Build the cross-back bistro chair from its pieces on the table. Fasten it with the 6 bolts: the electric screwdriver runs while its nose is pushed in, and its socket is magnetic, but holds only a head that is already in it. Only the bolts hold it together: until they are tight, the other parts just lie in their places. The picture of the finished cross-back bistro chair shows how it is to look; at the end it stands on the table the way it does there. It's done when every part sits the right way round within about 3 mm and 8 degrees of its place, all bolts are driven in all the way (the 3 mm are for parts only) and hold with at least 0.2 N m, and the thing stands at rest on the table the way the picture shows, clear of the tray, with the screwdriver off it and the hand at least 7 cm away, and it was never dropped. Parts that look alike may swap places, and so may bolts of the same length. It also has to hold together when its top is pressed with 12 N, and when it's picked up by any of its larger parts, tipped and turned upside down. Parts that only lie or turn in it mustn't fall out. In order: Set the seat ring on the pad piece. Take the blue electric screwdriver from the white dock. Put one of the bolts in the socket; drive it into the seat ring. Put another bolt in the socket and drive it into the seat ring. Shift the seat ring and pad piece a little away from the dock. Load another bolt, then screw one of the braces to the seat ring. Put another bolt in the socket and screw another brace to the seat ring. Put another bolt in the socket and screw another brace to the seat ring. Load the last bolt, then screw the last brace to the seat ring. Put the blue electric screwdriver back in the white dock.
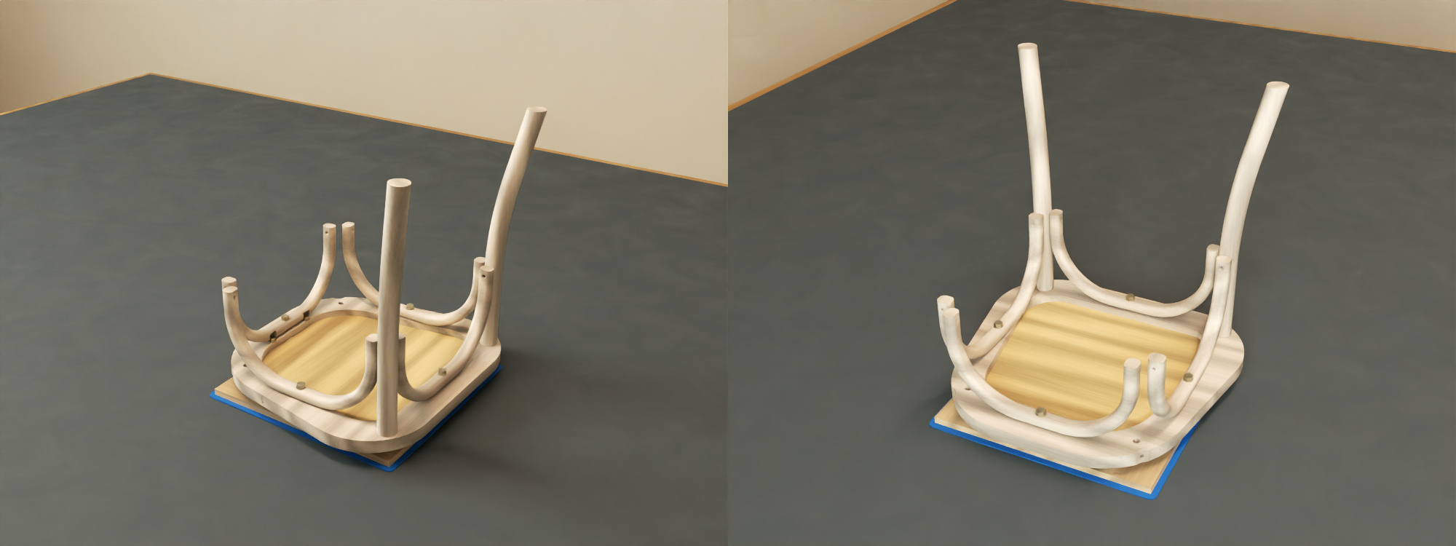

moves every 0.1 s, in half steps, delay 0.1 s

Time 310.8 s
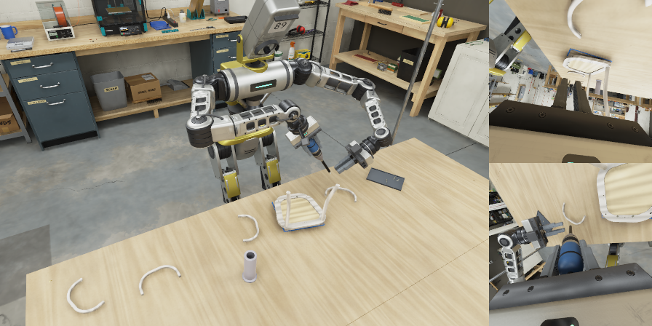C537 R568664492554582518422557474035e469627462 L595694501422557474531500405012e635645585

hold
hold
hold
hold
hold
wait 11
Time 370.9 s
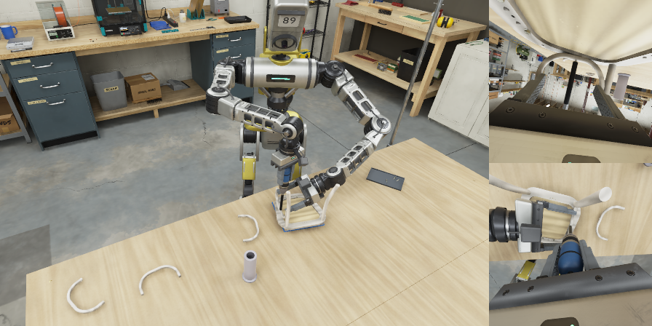C537 R539682469499600500422499438035e479624507 L539707468411541481521501402091e636660527

R499516498
hold
hold
hold
R500516500
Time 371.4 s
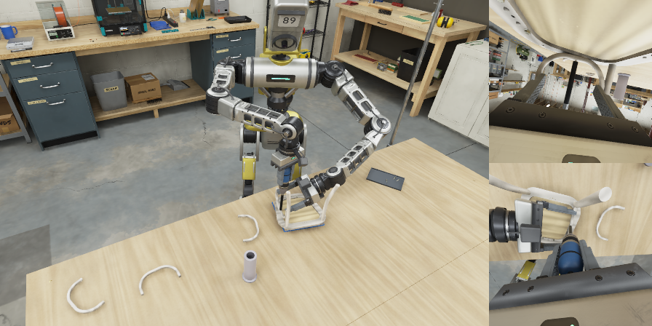C537 R539682469499600500422499438035e479624507 L539707468411541481521501402091e636660527

hold
R499514498
hold
R501514497
R501514497
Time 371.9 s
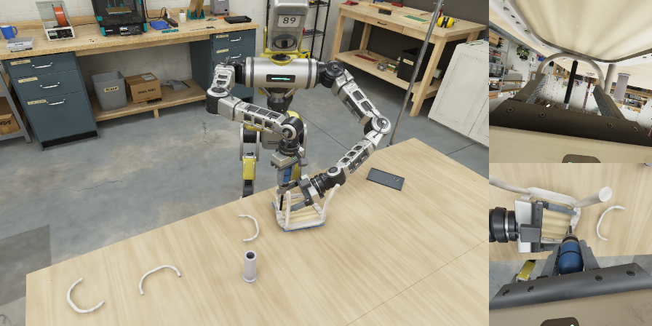C537 R539682469499600500422499438035e479624507 L539707468411542481521501402091e636660527

hold
hold
hold
hold
hold
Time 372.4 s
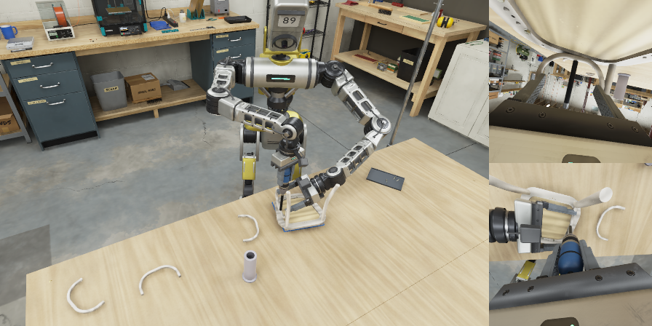C537 R539682468499600500422499438035e479624507 L538707468411542481521501402091e636660527

hold
R499514498
hold
hold
hold
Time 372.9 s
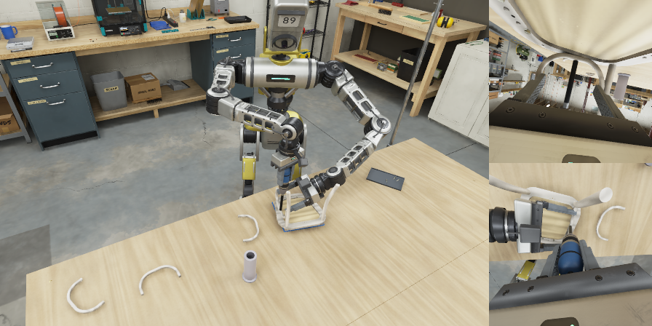C537 R539682469499600500422499438035e479624507 L538707468411542481521501402092e636660527

hold
R500516500
hold
hold
hold
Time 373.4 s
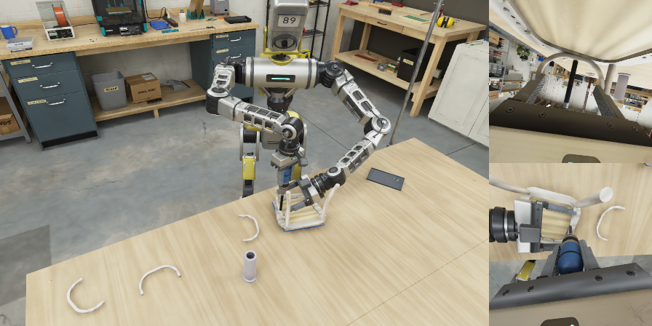C537 R539682469499600500422499438035e479624507 L539706468411541481521501402091e636660527

hold
hold
hold
hold
R501512497
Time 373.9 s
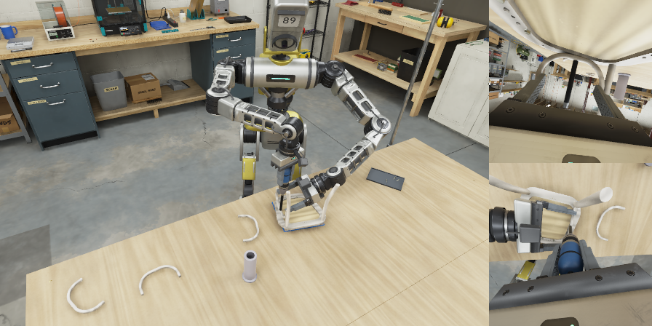C537 R539682469499600500422499438035e479624507 L539707468411541481521501402091e636660527

R502506499
R502500499
R502496499
R502494499
R502492499
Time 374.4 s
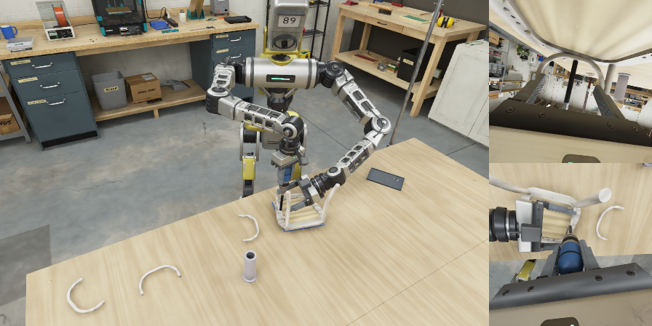C537 R539681469499600500422499438035e479624507 L539706468411541481521501402092e636660527

R500476500 L500502500502498499490
R500454500 L500502500502498499490
R499438498 L499500498500500500500
R500426496
R503424497 L504498500
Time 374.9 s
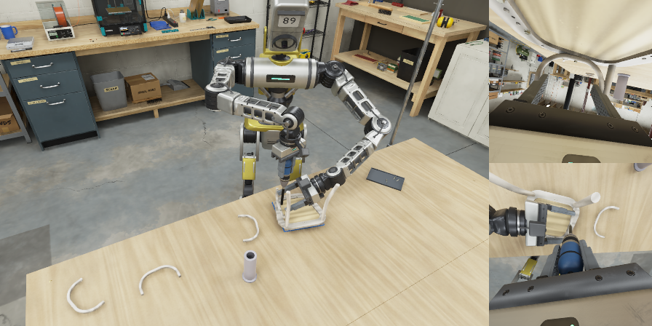C537 R539671468500600499422499438035e478620508 L539707468411542481522501402082e636660527

R499434498 L515494505
R498456501 L529486509500500500503
R498480501 L542480510
R500494500 L541480508500500500495
L532486505
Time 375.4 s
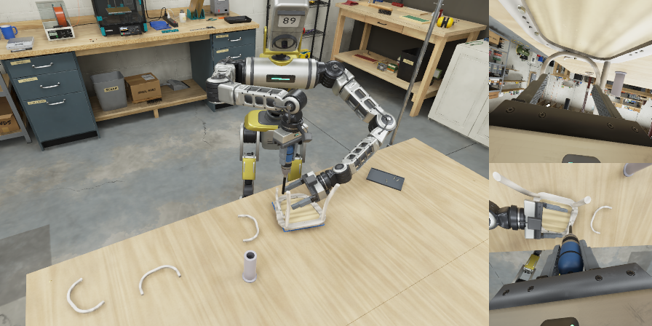C537 R539659468500600499422499438035e480613508 L545703470411542481522501402085e641658529

L518490502
hold
hold
hold
hold
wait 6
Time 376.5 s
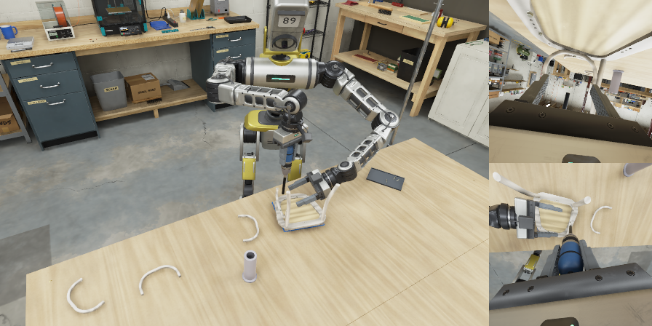C537 R539659468499600499422499438035e480613508 L549702471411542481522501402080e644656532

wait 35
L503500501
L507500502
L517498505
L529494509497500499500
L545494513491506493503
L563496515478514480500
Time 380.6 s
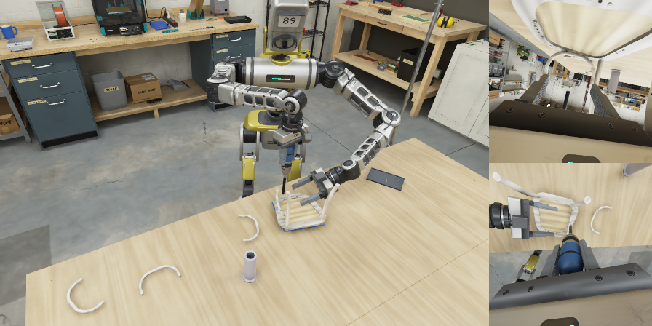C537 R539659468500600499422499438035e480613508 L553701472412542481521499402080e646655534

R500498500501500502500 L574496516468520471484
L575498517464526466500e535454521
L570500517461530463485
L565500515461532463500
L563502515465534464492
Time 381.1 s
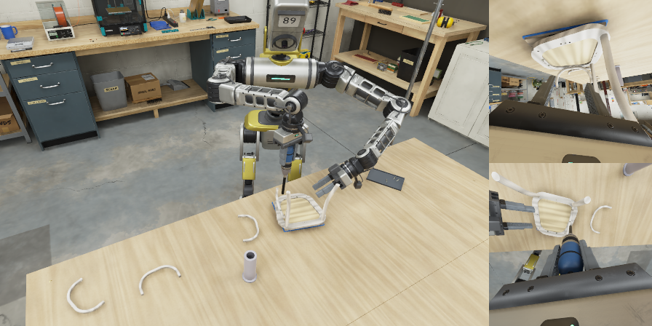C537 R539659468499600500422499438035e481613508 L572700477423561483494466406056e656645540

L562504513468536465500
L559504515470540464491
L557504515470542464500
L556502514472542465492
L557504511476544464500
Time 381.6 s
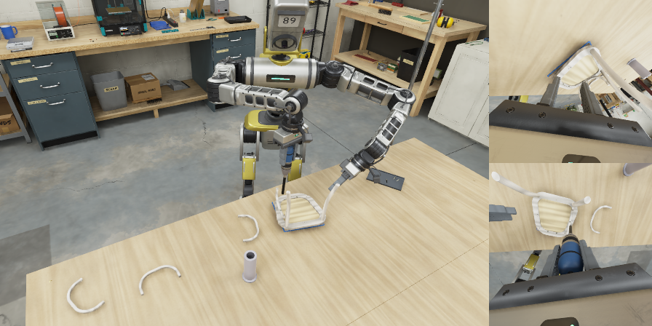C537 R539659468499600500422499438035e481613508 L588701481441580486449450430031e660639545

L557504511479546465491
L555506510479548467500
L557506509482548468491
L557506511486550467500e504484505
L562506511488550466496
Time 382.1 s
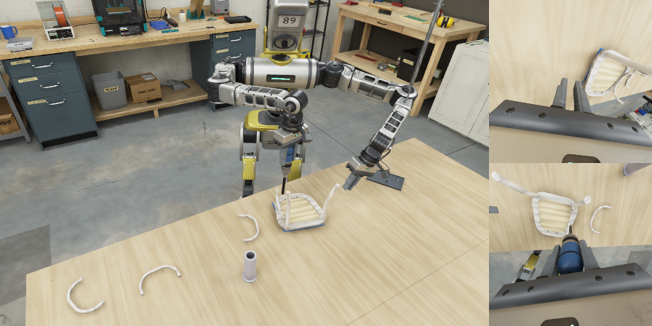C537 R539659468499600500422499438035e481613508 L604703484464593491412463470013e662636547

L566506512490552467500
L572510516493552469500
L578510516495552470500
L582512519498548471500
L586516520500540477500
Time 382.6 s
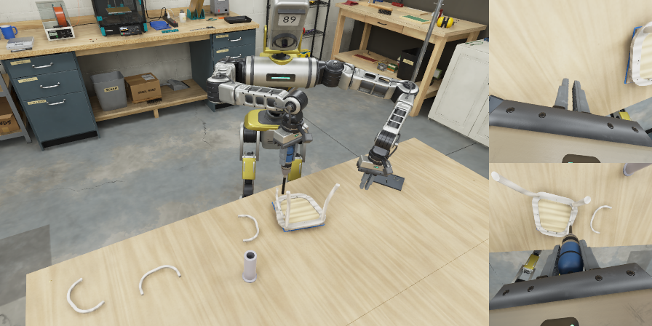C537 R539659468499600500422499438035e480613508 L623705488489599495402490518009e664633551

L577518519502528482500
L556516514501514491500
L531510508
L511504502
hold
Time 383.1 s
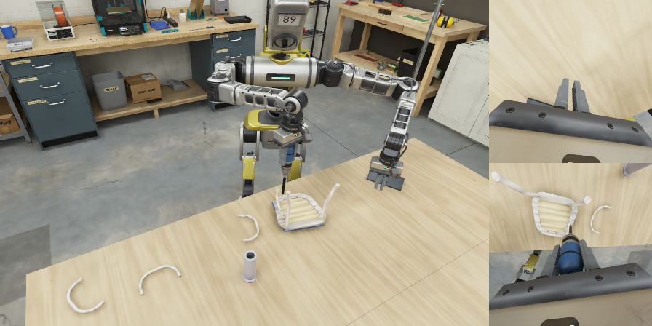C537 R539659468499600500422499438035e480613508 L638709492499600497406500535009e666632556

hold
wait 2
R503498501 L501500502 B500500504
R511498500500498500500 L510500509500498500500 B500500516
R530498502500492500500 L526500525500492500500 B500500534
R553498504498488501500 L541500542500488500500 B500500550
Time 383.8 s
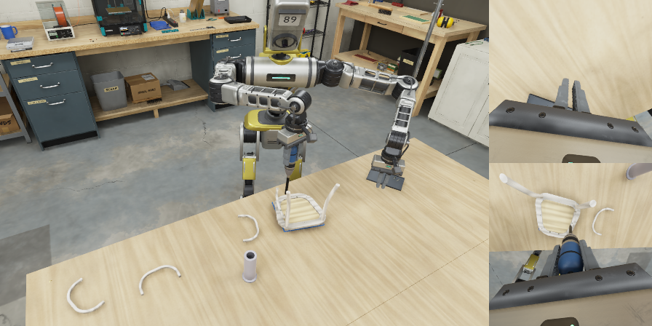C537 R544659468499600500424499434035e483613507 L642709496499600497405500531009e667631559

R560498506498486501500 L544500550500488500500 B500500559
R545496507500490500500 L530500542500490500500 B500500560
R521498505 L512500521 B500500553
R495498498 L496500495500500500500 B500500540
R469498490499506498500 L483500470500506500500 B500500523
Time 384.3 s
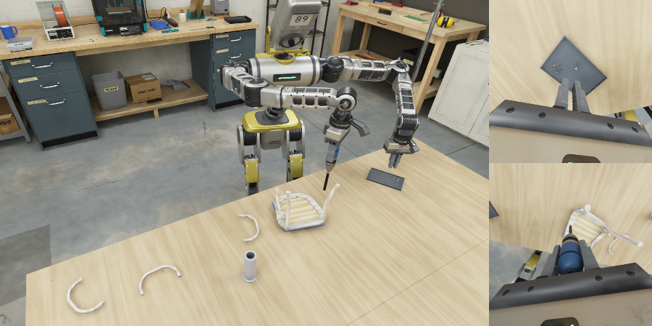C537 R580659475499600499446498416035e512613500 L666709529500600496400500502009e671628596

R450498484499512498500 L473498450500512500500
R445498484500514500500 L469498443500514500500
R457498488501510502500e461496491 L475500456500510500500
R477498496 L485500478
R491498499500502500500 L495500493500502500500
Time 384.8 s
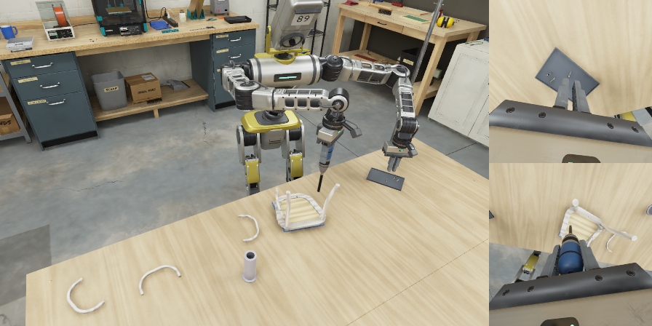C537 R572659472499600499441498419035e505613496 L661709521499600496400500509009e671631591

hold
hold
hold
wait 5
L500504500
L501516502
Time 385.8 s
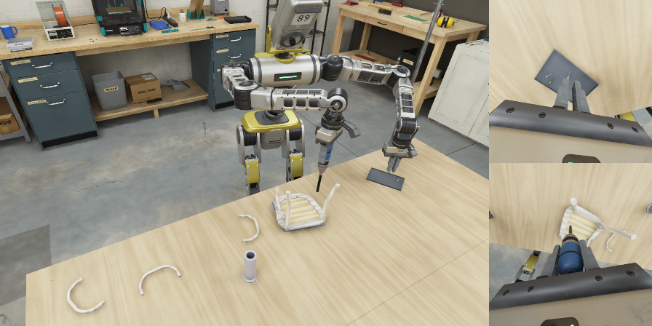C537 R571659472499600499441498420035e504613495 L661709520499600496400500509009e671631590

L503528501
L503542501
L501544502500502500500
L498530501
L499514498
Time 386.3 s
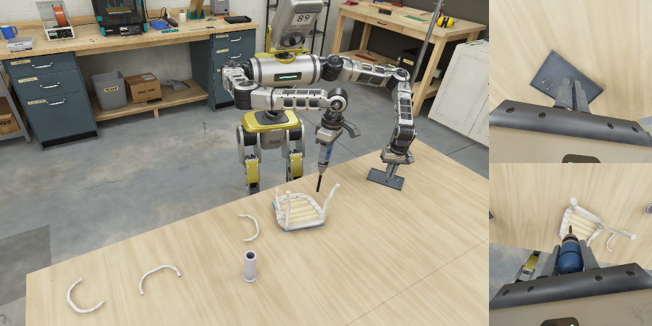C537 R571659472499600499441498420035e504613495 L661718521499600497401500510009e671634588

hold
hold
L500500500
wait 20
L500504500500502500500
L500508500500506500500
L500516500500510500500
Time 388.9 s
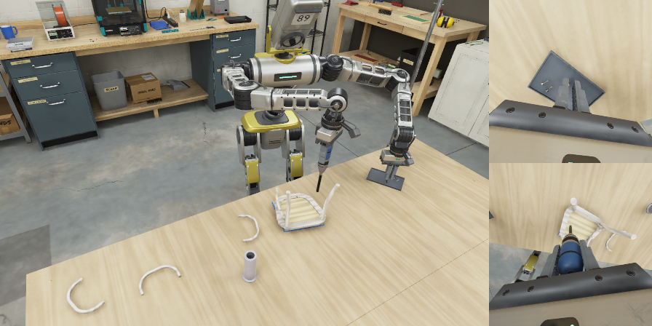C537 R571659472499600499441498420035e504613495 L661719520499600496401500511009e671635588

L499524498500514500500
L499526498500512500500
L499520498
L500512500
L501506502
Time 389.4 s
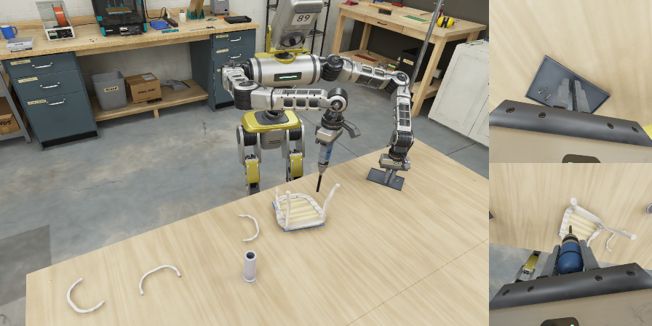C537 R571659472499600499441498420035e504613495 L661724520499600497402500519009e670637586

hold
L503504501500500500497
hold
L499504503500500500497
hold
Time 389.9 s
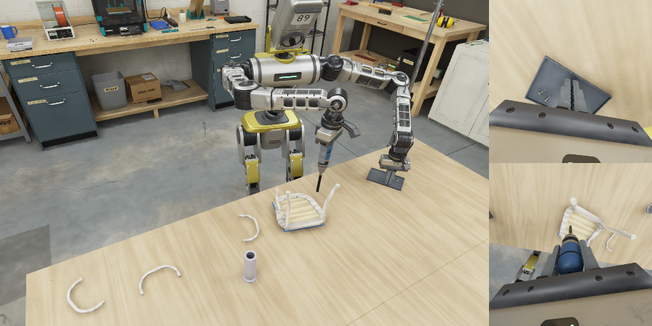C537 R571659472499600499441498420035e504613495 L661725520499600496402500520002e670637585

hold
L499504503500500500509
hold
hold
hold
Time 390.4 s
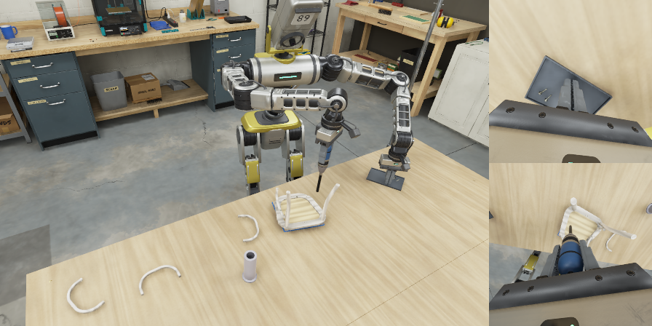C537 R571659472499600499441498420035e504613495 L661725520500600496402500520002e670637586

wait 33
L498502501
R500486500 L498492501
R500474504500502500500 L495476498501498502500
R504472533497514491500 L472462489505486509500
R509480565492530479500 L441458479510470516500
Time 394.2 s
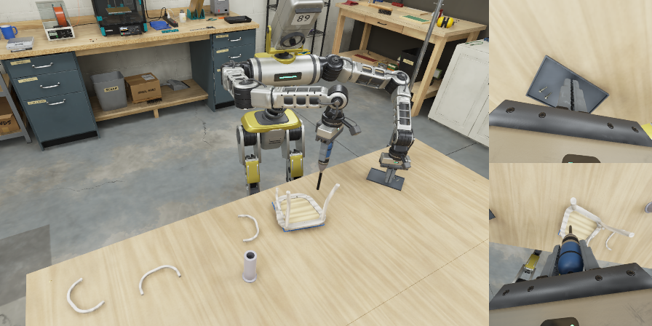C537 R572656473500600498439499421035e504612496 L660722520498600497402499518002e670636586

R509492576491542469500 L423462475516458522500
R510502573491548465500 L422468478522450524500
R510508569495550463500 L427474480526448525500e489506453
R510508567499550462500e451512499 L431478481529448526500
R508510567502548459500 L434480484530448523500
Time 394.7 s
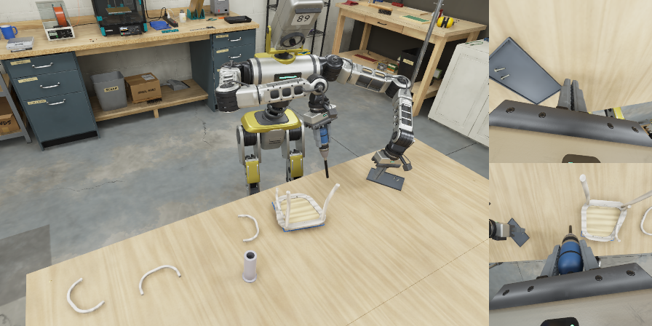C537 R574656492527595486415517451035e490614494 L641713513476597510406479474002e668638577

R511510571504546458500 L436478487533450520500
R516516573505542462500 L434478488537452519500
R520524572507534468500 L431476485538452518500
R517524547507520478500 L427476482542454516500
R513520517 L424476479544456516500
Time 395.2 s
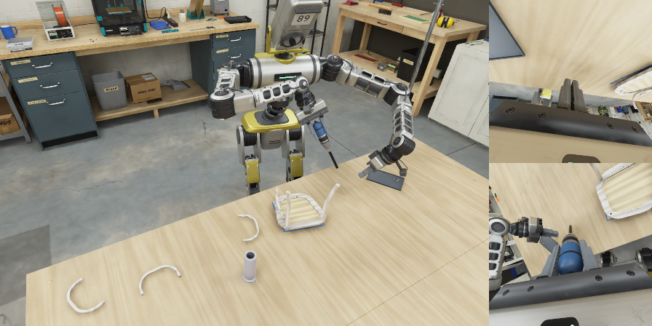C537 R578661511550583475414548484035e485620493 L623706509451584523433481428002e664641566

R506512500 L419476476541462513500
L418476475533470509500e470506453
L435480479521482505500
L459488487
L481496494
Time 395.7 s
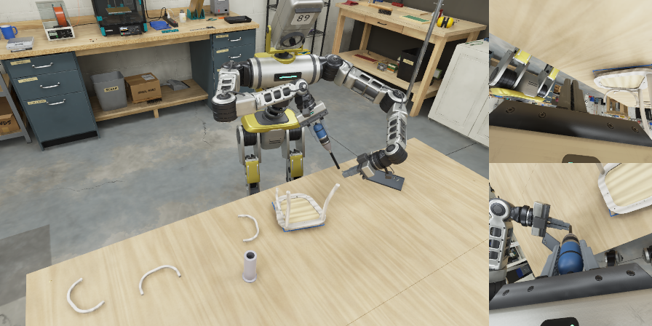C537 R579663511551582475414550486035e486623493 L603701503437571531456500410002e657644554

hold
R500498500499502498500
hold
hold
hold
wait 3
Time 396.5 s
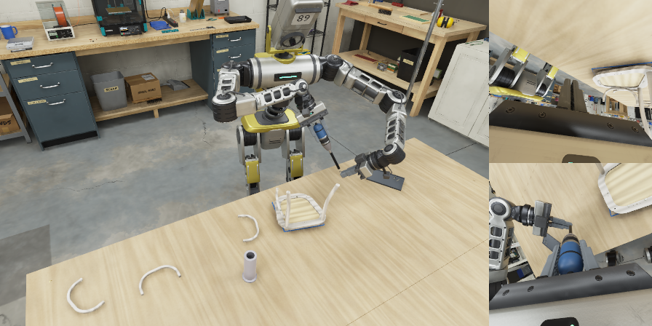C537 R579663511552582475414550487035e486623493 L602700502437571531456500410002e656644553

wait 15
L498500501
L497496497
L496492495
L495488491
L495486491
L496486495
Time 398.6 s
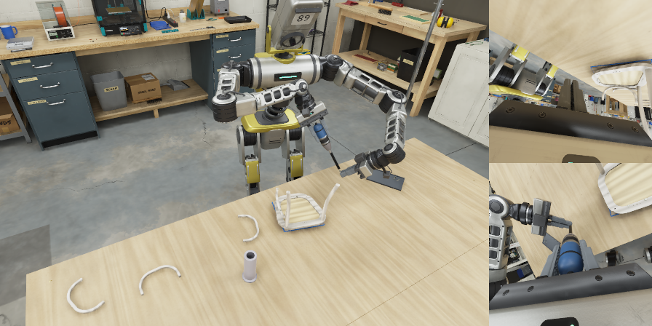C537 R579663511552582475414550487035e486623493 L601699501437571531456500410002e655644552

L498490501
L499494503
hold
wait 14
L498500501
L498498501
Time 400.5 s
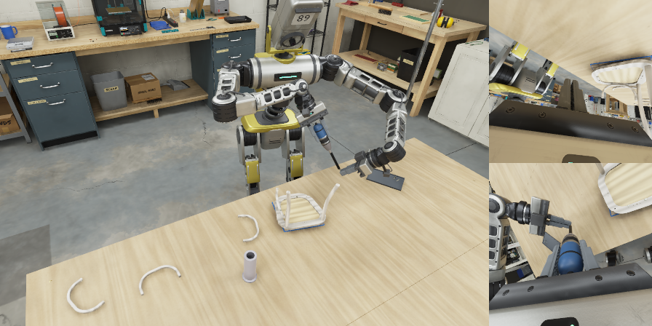C537 R579663511552582475414550487035e486623493 L600697501437571531456500410002e655643551

R500498500498496501500 L498498501
R500498500494490502500 L498498501501500504500
R500498500486478507500 L498498501503500509500
R503498501471456515500 L496496501507500512500
R503498501463440520500e504466500 L494496502507500514500
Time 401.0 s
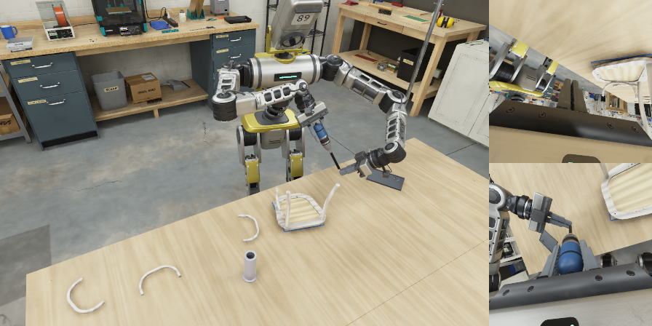C537 R579663511552582475415545472035e486622493 L600696501434567532456500410002e655643551

R501498502459434521500 L494496502509500518500
R500498500464442518500 L494494502508500516500
R502500499476460511500 L497498503
R502498499494490502500 L498496501501500502509
R502498499517528489500
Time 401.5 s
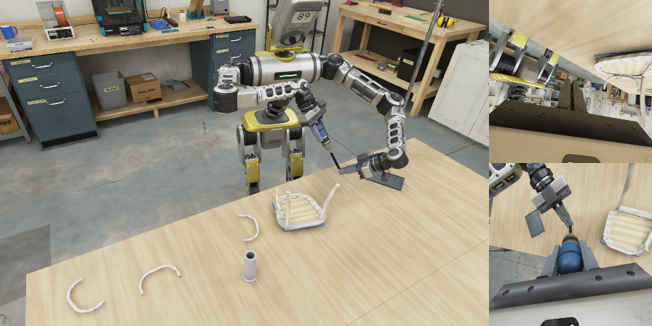C537 R580663511551582475435517426035e487615494 L599695501427558536456500410002e653646550

R500498500537560480500e497524499
R500498500550578473500
R498498501555588469500
R498500501557592469500e497542499
R500500500557590470500 L499500503e503502501
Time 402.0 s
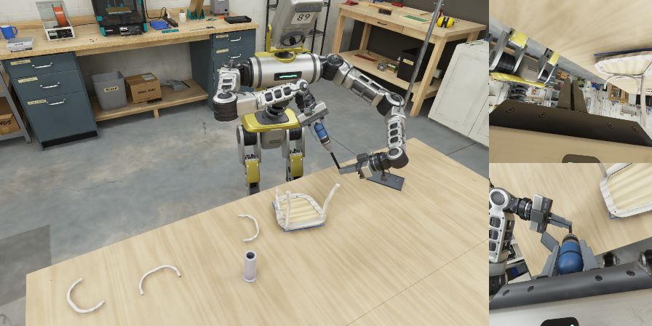C537 R579662511551582475414551491035e486622493 L599695501427558536456500410003e653646550

R500498500554582472500 L499498503
R500498500540568477500
R501504502525540487500
R502500499503506497500
R502498499480468509500 L498496501
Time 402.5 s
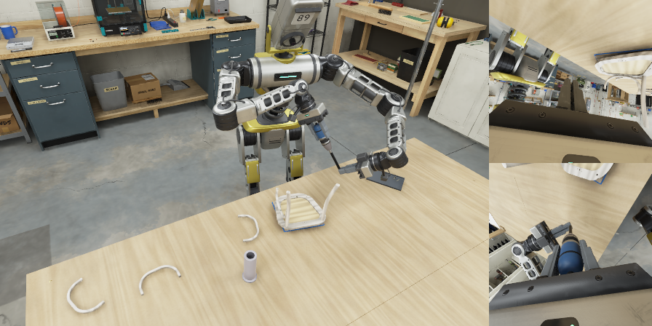C537 R579663511552582475438556556035e487631494 L599695502427558536456500410002e654646551

R502498499464442518500
R502498499458432520500 L499496503
R502500499460436519500
R502500499468450516500
R502500499478468510500 L498498501
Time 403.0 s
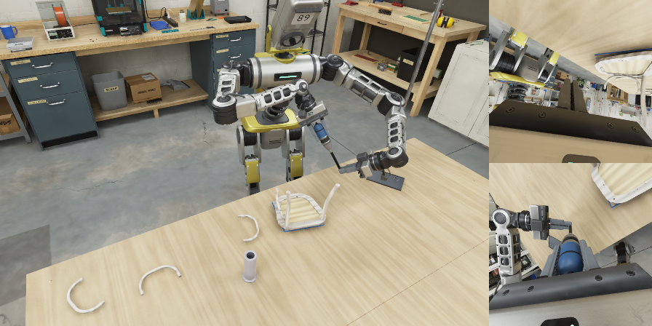C537 R580662511552582475415553499035e486625493 L599695502427558536456500410003e654646551

R502500499489484504500
R502500499496496501500e502490499
hold
hold
hold
